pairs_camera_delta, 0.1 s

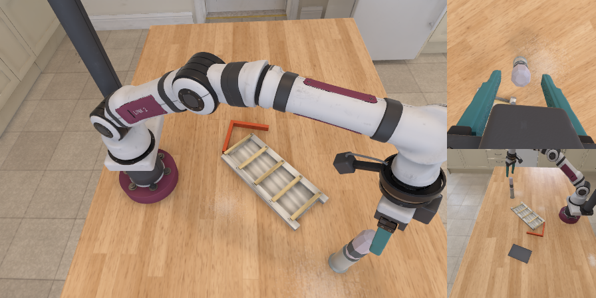R 276 143 463, 22 66 72, -62 66 -42, 56. Camera 1489, -6 -57 -82

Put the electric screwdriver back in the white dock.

position x=+0 y=-2 z=-3
